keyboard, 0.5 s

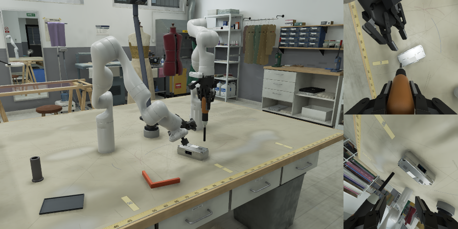R 78 431 1257, 46 50 73, -83 54 15, 58. L 166 311 1313, 0 100 0, -47 0 88, 36. Camera 599, 0 27 96, 100 0 0

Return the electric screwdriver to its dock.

R> d29 r44 s11 i18 e18 j20 L> x16
